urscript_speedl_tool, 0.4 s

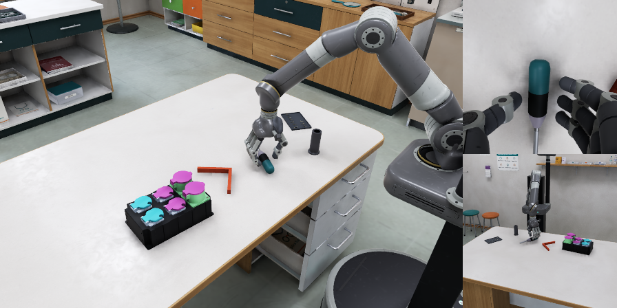R 140 863 1233, 0 100 0, -97 0 -26, 54, tips 0 -40 175, 30 37 178, 0 37 178, -30 38 178. Base. Camera 915, 1 57 82, 100 -1 0

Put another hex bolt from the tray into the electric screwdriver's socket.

speedl(in_tool([-0.003, -0.001, -0.063, 0.00, 0.00, 0.00]), a=5)
rq_move(165)
set_thumb([0.000, 0.000, 0.000])
set_index([0.000, 0.000, 0.000])
set_middle([0.000, 0.000, 0.000])
set_ring([0.000, 0.000, 0.000])
set_base([0.000, 0.000, 0.000])
